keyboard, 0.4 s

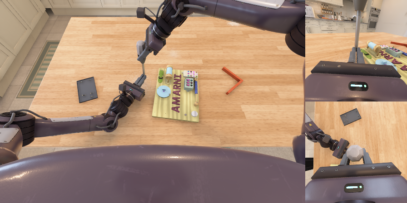R -50 420 445, -58 82 0, -1 0 100, 34. L -47 563 437, 50 1 87, 87 0 -50, 3. Base. Head 0 62. Camera 640, 0 89 47, 100 0 0

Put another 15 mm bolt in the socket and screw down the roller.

R> r4 x34 L> z3
